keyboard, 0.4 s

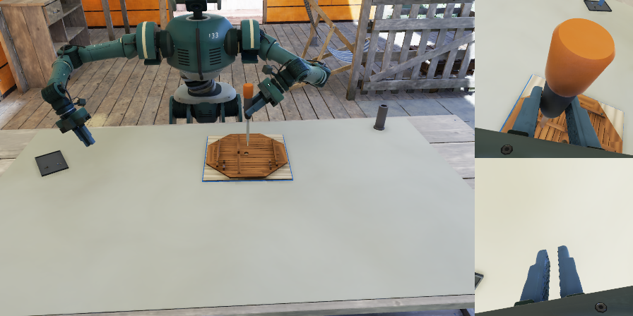R -563 696 1168, 44 89 -13, 89 -45 -4, 12. L 30 554 1134, -78 60 -17, -22 0 98, 29. Base. Camera 793, -1 55 83, 100 1 0

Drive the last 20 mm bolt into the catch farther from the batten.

R> a65 f14 s2 i10 e22 j10 L> d64 f27 s9 x29
